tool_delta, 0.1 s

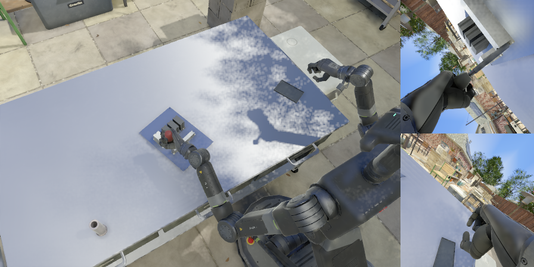R 569 988 900, -30 91 30, -64 -42 64, 5, tips 17 32 106, 18 62 108, 6 44 74, -10 41 66, -21 39 60. L -147 1093 588, -99 15 0, -2 -8 -100, 0, tips 35 -63 103, 20 -36 69, 6 -35 69, -9 -31 65, -22 -30 62. Base. Camera 1244, 4 87 50, 100 -4 0

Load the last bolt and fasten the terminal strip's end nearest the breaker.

R500499500500500500499t500500500i500500500m500500500r500500500l501501499 L506499501500500500500t499498499i500493487m500488491r499489491l499489485 B500500500
